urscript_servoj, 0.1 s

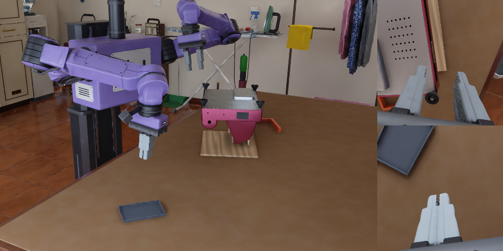R joints 122 49 51 85 -33 -103 -43, 538 -326 131, -12 -2 -99, -97 -21 12, 3. L joints 112 51 108 131 -23 -127 -123, 340 125 284, 22 -5 -97, -93 -30 -19, 38. Torso joints 642. Base. Camera 1325 -1069 587, -61 72 -33, 76 65 1
servoj([2.1290, 0.8504, 0.8887, 1.4860, -0.5803, -1.8033, -0.7483]) # right
rq_move(248) # right
servoj([1.9548, 0.8856, 1.8832, 2.2940, -0.4017, -2.2143, -2.1450]) # left
rq_move(152) # left
set_torso([0.642])
set_base([0.000, 0.000, 0.0000])

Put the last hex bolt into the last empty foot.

servoj([2.1841, 0.8519, 0.9482, 1.5743, -0.4141, -1.8547, -0.8087]) # right
rq_move(255) # right
servoj([2.0350, 0.7628, 1.8749, 2.2719, -0.5170, -2.1238, -1.9569]) # left
set_base([0.000, 0.000, -0.0004])
